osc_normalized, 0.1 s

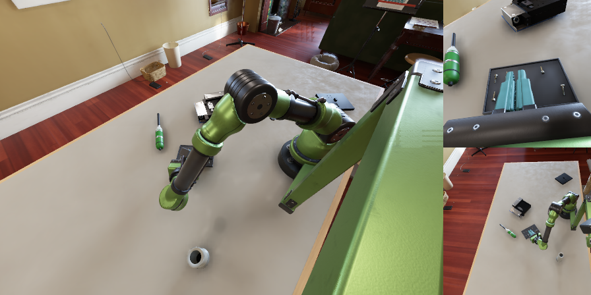R 334 265 36, 56 -71 -42, -79 -62 0, 6. Camera 28 444 537, 38 -45 -81, -76 -65 0

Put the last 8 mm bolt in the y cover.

[0.038, -0.067, 0.045, 0.069, 0.063, 0.009, 1.00]
